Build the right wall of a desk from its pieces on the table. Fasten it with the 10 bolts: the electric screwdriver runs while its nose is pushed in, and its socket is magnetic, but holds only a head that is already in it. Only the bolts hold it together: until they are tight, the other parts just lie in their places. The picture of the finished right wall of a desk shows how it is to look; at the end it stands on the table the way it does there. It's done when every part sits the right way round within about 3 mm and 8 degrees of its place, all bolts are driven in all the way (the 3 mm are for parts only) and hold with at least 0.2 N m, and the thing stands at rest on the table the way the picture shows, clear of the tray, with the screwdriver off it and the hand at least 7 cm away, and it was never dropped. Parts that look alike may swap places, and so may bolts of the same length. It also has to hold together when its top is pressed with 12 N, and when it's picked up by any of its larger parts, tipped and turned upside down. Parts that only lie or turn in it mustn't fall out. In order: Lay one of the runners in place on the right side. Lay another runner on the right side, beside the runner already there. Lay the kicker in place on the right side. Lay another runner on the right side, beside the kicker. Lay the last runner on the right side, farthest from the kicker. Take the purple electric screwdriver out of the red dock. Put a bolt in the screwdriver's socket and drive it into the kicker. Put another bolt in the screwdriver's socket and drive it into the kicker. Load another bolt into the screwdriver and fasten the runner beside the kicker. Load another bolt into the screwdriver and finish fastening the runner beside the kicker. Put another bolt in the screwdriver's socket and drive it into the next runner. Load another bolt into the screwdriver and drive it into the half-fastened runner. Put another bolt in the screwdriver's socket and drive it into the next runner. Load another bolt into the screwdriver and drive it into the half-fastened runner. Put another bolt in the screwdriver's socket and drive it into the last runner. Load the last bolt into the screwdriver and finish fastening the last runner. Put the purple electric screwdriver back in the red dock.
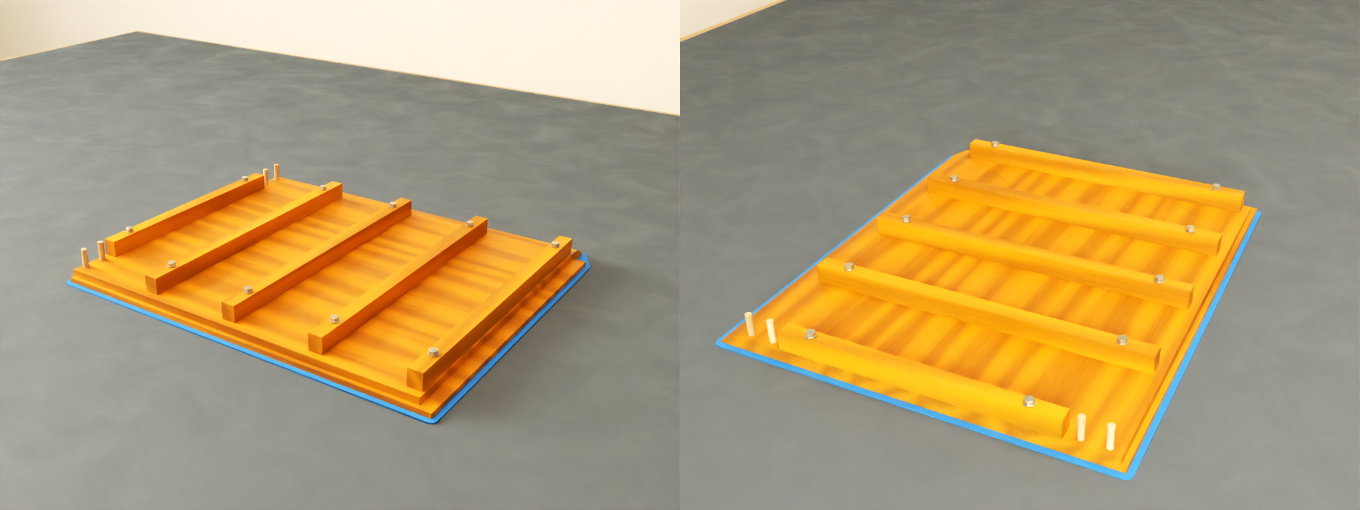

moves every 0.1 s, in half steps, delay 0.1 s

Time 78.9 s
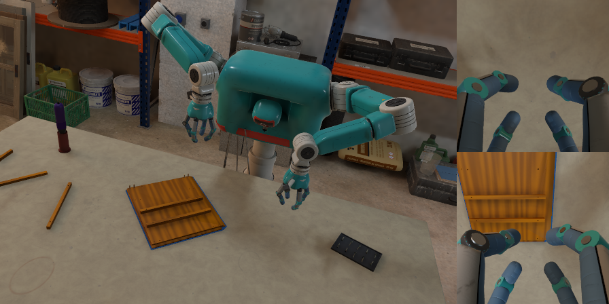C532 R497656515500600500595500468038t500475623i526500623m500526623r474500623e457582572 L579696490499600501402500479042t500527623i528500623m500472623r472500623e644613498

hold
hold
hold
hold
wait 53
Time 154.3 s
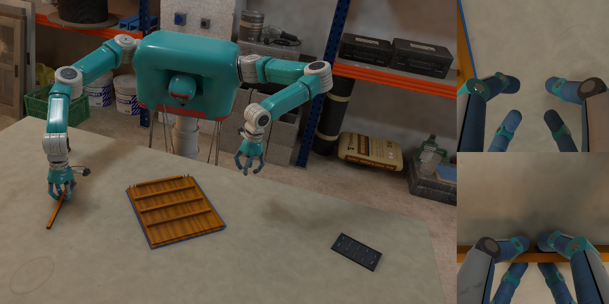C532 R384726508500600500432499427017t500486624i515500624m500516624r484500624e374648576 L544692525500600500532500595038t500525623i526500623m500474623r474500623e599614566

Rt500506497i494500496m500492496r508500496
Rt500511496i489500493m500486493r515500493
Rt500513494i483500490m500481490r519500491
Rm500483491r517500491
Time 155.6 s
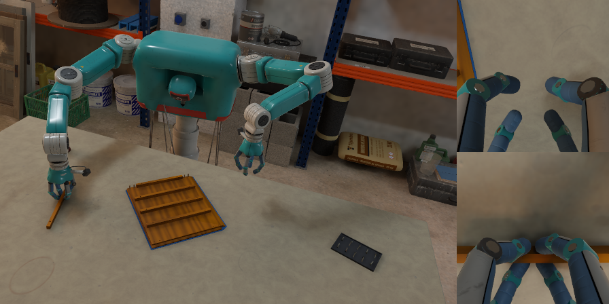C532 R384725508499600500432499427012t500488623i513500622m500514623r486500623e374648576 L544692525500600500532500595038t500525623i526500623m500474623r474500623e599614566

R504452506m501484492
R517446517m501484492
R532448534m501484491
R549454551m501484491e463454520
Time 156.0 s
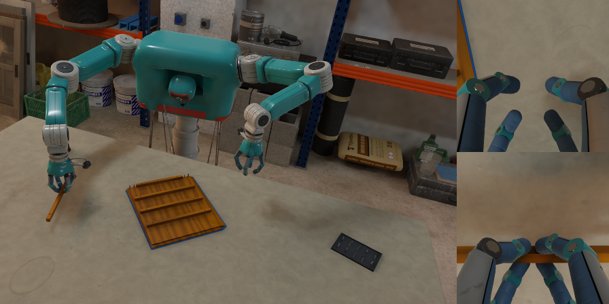C532 R386716510499600499432499427012t500488623i513500622m500514623r486500623e368640579 L544692525500600500532500595038t500525623i526500623m500474623r474500623e599614566

R560458564m501484491
R570460570m501484491
R574460573t500512493m501484491
R574462571m501484491
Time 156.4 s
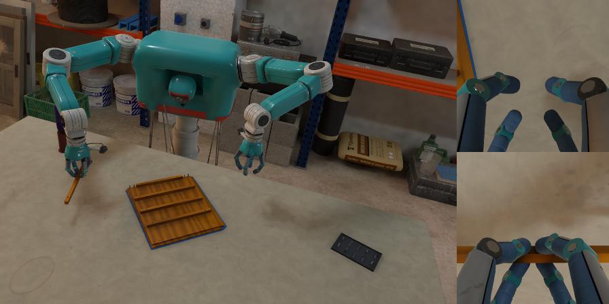C532 R400707524499600499432499427012t500488623i513500622m500514623r486500623e361631583 L544692525500600500532500595038t500525623i526500623m500474623r474500623e599614566

R572462571i486500493m501484491
R566462568m501484491
R562464566m501484491
R551472553m501484491
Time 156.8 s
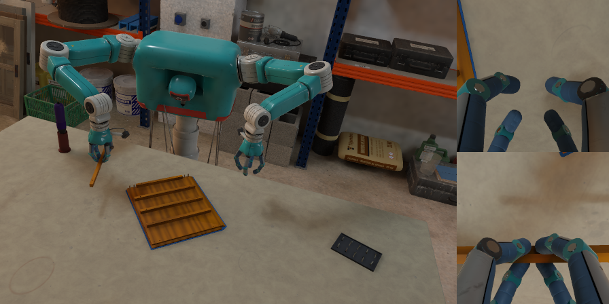C532 R415700539499600499432499427012t500488622i513500622m500514623r486500623e361626584 L544692525500600500532500595038t500525623i526500623m500474623r474500623e599614566

R534480536m501484491
R517490521m502484491
Rm502484491
R500496502m502484491
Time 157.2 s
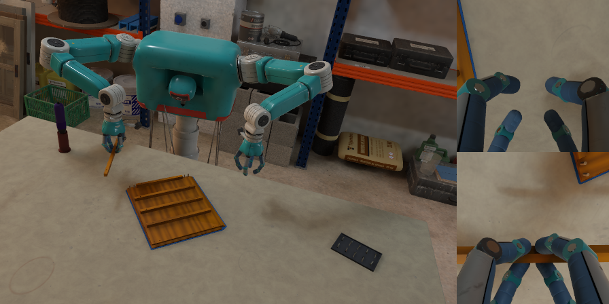C532 R421697546499600499432499427012t500488622i513500622m500514623r486500623e361625583 L544692525500600500532500595038t500525623i526500623m500474623r474500623e599614566

Rm502484491
Rm502484491
Rm502484491r516501491
Ri487501493m502484491r516501491
Ri487501493m502484491r516501491
Ri487501493m502484491r516501491
Ri487501493m502484491r516501491
Ri487501493m502484491r516501491
Ri487501493m502484491r516501491
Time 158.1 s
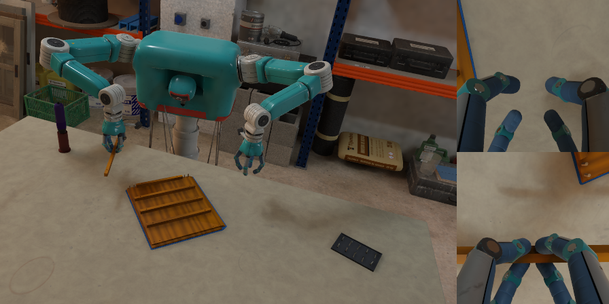C532 R421697546500600500432499427012t500488622i513500622m500514623r486500623e361625583 L544692525500600500532500595038t500525623i526500623m500474623r474500623e599614566

Ri487501493m502484491r516501491
Ri487501493m502484491r516501491
Ri487501493m502484491r516501491
Ri487501493m502484491r516501491
Ri487501493m502484491r516501491
Rt501512493i487501493m503484491r516501491
Rt501512493i487501493m503484491r516501491
Rt501512493i487501493m503484491r516501491
Rt501512493i487501493m503484491r516501491
Rt501512493i487501493m503484491r516501491
Rt501512493i487501493m503484491r516501491
Rt501512493i487501493m503484491r516501491
Rt501512493i487501493m503484491r516501491
Rt501512493i487501493m503484491r516501491
Rt501512493i487501493m503484491r516501491
Rt501512493i487501493m503484491r516501491
Rt501512493i487501493m503484491r516501491
Rt501513493i487501494m503484491r516501491
Rt501513493i487501494m503484491r516501491
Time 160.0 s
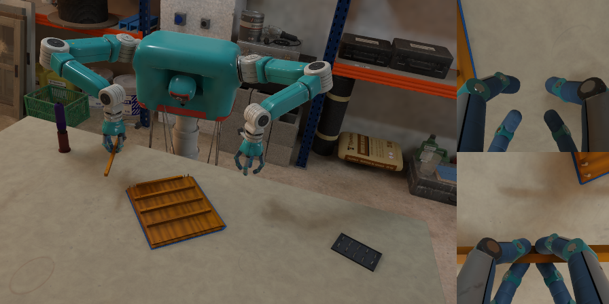C532 R421697546500600500432499427012t500488623i513500623m500514623r486500623e361625583 L544692525500600500532500595038t500525623i526500623m500474623r474500623e599614566

Rt501513493i487501493m503484491r516501491
Rt501513493i487501493m503484491r516501491
Rt501513493i487501493m503484491r516501491
Rt501513493i487501493m503484491r516501491
Ri487501493m503484491r516501491
Ri487501493m503484491r516501491
Rt501513492i487501493m503484491r516501491
Rt501513492i487501493m503484491r516501491
Rt501513492i487501493m503484491r516501491
Ri487501493m503484491r516501491
Rt501513493i487501493m503484491r516501492
Rt501513493i487501493m503484491r516501492
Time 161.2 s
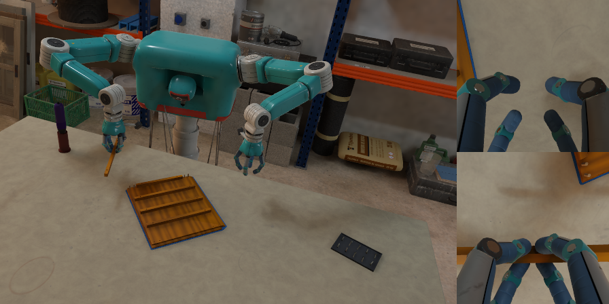C532 R421697546500600500432499427012t500488622i512500623m500514623r486500623e361625583 L544692525500600500532500595038t500525623i526500623m500474623r474500623e599614566

Ri487501493m503484491r516501491
Rt501513492i487501493m503484491r516501491
Rt501513492i487501493m503484491r516501491
Rt501513492i487501493m503484491r516501491
Rt501513492i487502493m503484491r516501491
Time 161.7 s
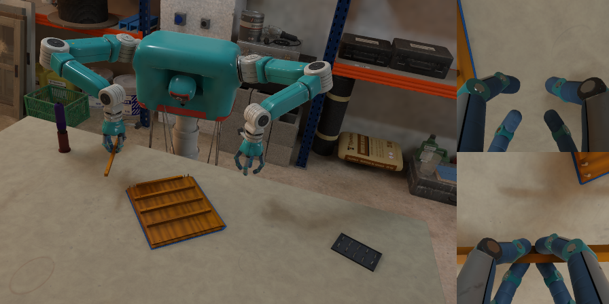C532 R421697546500600500432499427012t500488622i512500623m500514623r486500623e361625583 L544692525500600500532500595038t500525623i526500623m500474623r474500623e599614566

Ri487502493m504484491r516502491
Ri487502493m504484491r516502491
Ri487502493m504484491r515502491
Ri487502493m504484491r515502491
Rt501513493i487502493m504484491r515502492 B498500500
Rt501513493i487502493m504484491r515502492 B491500500
Rt501513493i487502493m504484491r515502492 B480500500
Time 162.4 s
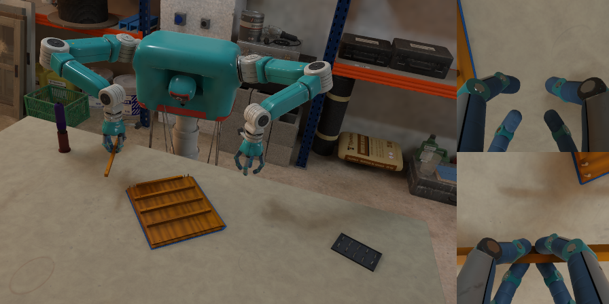C532 R421697546500600500432500427012t500488622i512500623m500514623r486500623e362625585 L544692526500600500532499595038t500525623i526500623m500474623r474500623e599614568

Rt501513492i487502493m504484491r515502492 B469500500
Rt501513492i487502493m504484491r515502492 B459500500
Rt501513492i487502493m504484491r515502492 B450500500
Rt501513493i487502493m504484491r515502492 B443500500
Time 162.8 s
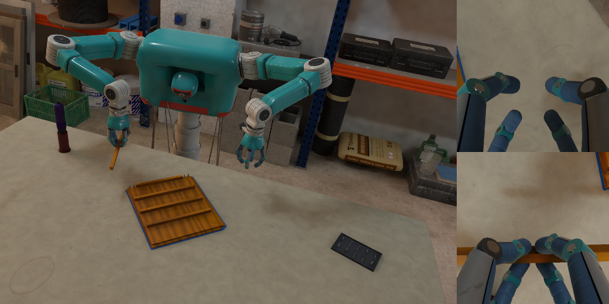C532 R423696561500600500432500427012t500488622i512500623m500514623r486500623e365625602 L546692541500600500532500595038t500525623i526500623m500474623r474500623e602614585

Rt501512493i487502493m504484491r515502492 B438500501
R502496504t501512493i487502493m504484491r515502492 L502496504 B435500501
Rt501513493i487502493m504484491r515502492 B435500501
R502498500t501513493i487502493m504484491r515502492 B436500501
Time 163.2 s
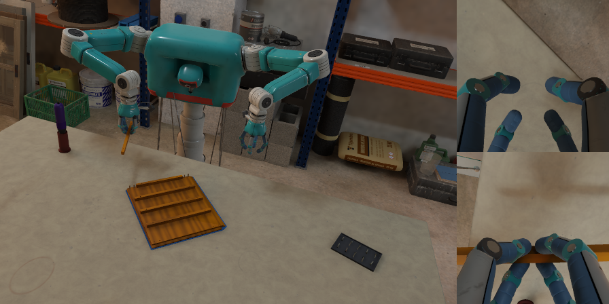C532 R428696588500600500432499427012t500488622i512500623m500514623r486500623e369625629 L551691568500600500532500595038t500525623i526500623m500474623r474500623e607614612

Rt501513493i487502493m504484491r515502492 B438500501
Rt501513492i487502493m504484491r515502492 L502496504 B444500501
Rt501513492i487502493m504484491r515502492 B451500502
Rt501513492i487502493m504484491r515502492 B461500502
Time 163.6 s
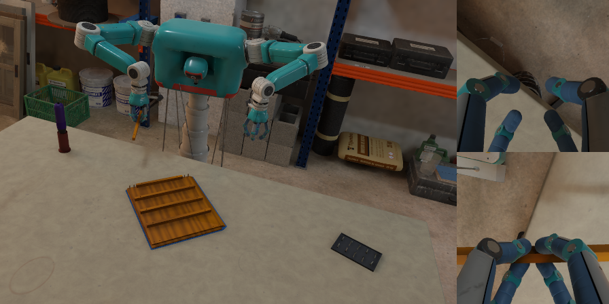C532 R433696613500600499432499427012t500488622i512500623m500514623r486500623e373625653 L556692593500600500532500595038t500525623i526500623m500474623r474500623e611614636

Rt501512493i487502493m504484491r515502492 B472500501
Rt501512493i487502493m504484491r515502492 B482500501
Rt501512493i487502493m504484491r515502492 L498498498 B493500502
Rt501512493i487502493m504484491r515502492 L500498500500498500500 B500500505
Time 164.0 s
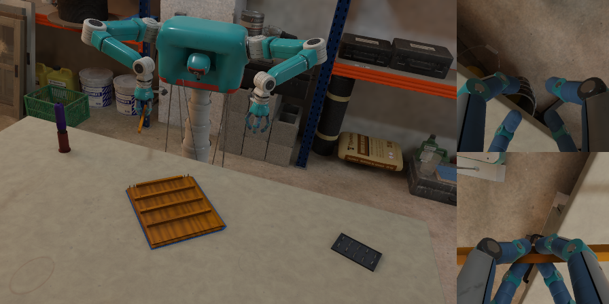C532 R434696624500600499432499426012t500488622i512500623m500514623r486500623e375625661 L558692604500600500532500595038t500525623i526500623m500474623r474500623e612614645

R506498494502498500500t501512493i487502493m504484491r515502492 L508498500 B504500512
R514496495500494500500t501512493i487502493m504484491r515502492 L517496511500496500500 B507500519
R523494491498494500500t501512493i487502493m504484491r515502492 L525496518500494500500 B509501525
R523496489500494500500t501512493i487502493m504484491r515502492 L525498516500494500500 B511502531
